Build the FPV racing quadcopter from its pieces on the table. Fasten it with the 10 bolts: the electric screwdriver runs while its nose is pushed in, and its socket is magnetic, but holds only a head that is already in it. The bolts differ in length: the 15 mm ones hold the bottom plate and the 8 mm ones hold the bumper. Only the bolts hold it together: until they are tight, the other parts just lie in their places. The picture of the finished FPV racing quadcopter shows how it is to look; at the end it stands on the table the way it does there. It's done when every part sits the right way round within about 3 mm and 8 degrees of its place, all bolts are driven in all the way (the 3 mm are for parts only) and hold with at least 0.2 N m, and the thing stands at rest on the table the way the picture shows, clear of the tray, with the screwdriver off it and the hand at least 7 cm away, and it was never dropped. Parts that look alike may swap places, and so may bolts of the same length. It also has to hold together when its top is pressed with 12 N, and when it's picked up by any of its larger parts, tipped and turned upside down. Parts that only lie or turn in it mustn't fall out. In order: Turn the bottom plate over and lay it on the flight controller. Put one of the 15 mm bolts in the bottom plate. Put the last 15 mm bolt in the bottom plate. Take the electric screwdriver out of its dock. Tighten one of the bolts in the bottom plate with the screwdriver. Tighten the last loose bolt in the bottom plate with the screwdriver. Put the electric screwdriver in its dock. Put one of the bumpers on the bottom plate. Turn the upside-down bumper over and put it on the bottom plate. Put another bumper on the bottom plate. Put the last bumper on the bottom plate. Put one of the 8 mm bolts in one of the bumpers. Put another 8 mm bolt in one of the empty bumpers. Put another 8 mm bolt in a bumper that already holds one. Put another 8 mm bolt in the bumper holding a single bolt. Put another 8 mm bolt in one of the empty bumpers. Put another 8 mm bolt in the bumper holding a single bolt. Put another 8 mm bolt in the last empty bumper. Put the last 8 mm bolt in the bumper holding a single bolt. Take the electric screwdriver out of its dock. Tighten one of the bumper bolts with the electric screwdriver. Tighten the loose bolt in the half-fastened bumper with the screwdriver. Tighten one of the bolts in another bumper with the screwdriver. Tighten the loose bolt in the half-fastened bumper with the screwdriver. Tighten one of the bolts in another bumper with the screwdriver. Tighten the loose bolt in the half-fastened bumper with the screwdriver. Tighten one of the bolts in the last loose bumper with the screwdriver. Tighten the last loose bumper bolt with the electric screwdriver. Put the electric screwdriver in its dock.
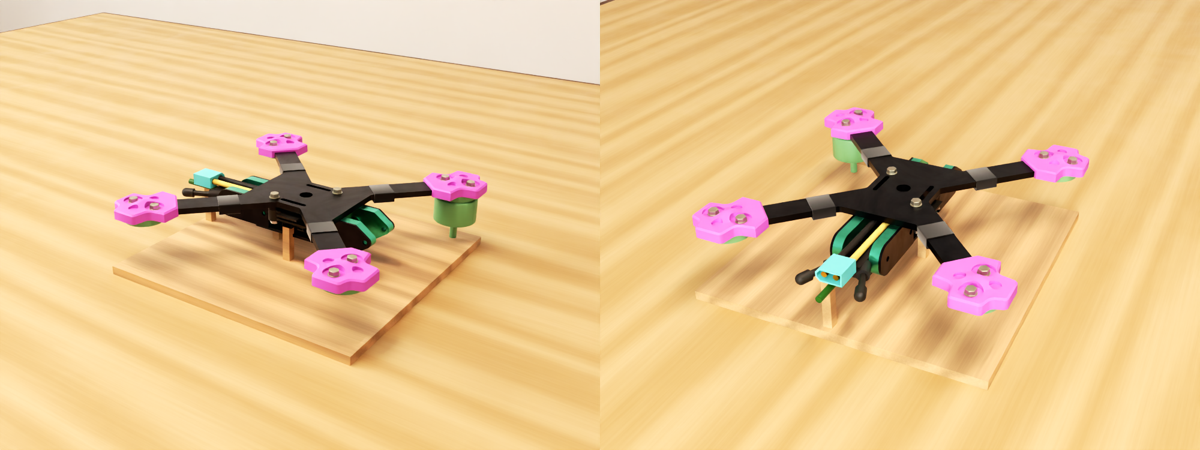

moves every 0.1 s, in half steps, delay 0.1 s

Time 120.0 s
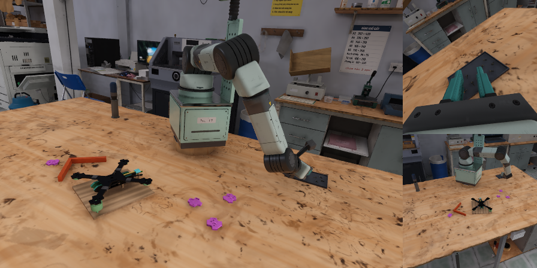C522 R604604441568541561559518421030e523510418

hold
hold
hold
R500500500
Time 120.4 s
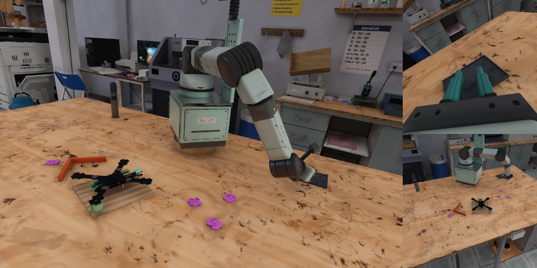C522 R607605442568539562562515423030e525513419

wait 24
R500500500500500500480
R500502500
R500504500
R500508500
R500512500
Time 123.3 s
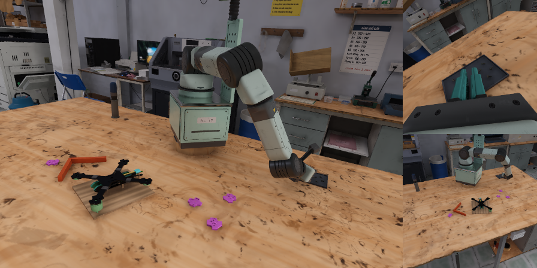C522 R607606442568539562562515423010e525514419

R500512500
R500510500
R500508500
R500510500
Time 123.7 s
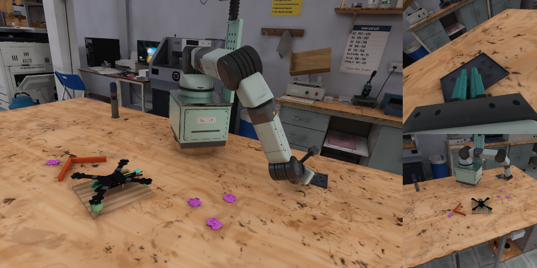C522 R607608442568539562562515423010e526516419

R500508500
R500506500
R500506500
R500506500
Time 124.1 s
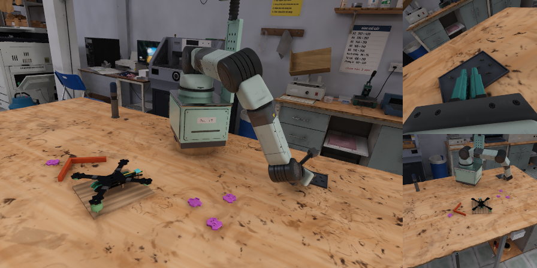C522 R607610441568539562562515423010e526518419

R500506500
R500504500
R500504500
R500500500
hold
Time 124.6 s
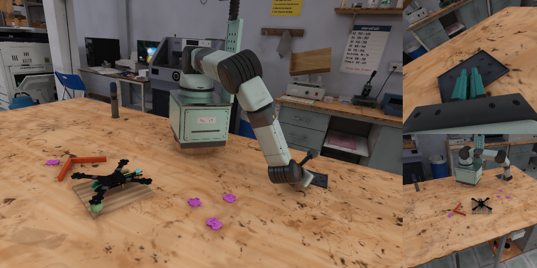C522 R607610441568539562562515423010e526518419

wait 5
R500500500500500500490
hold
hold
hold
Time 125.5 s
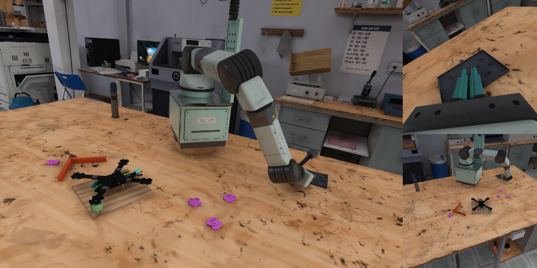C522 R607610441568539562562515423006e526518419

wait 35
R500496500
R498492500
R492486500498500500500
R478480494496502503500
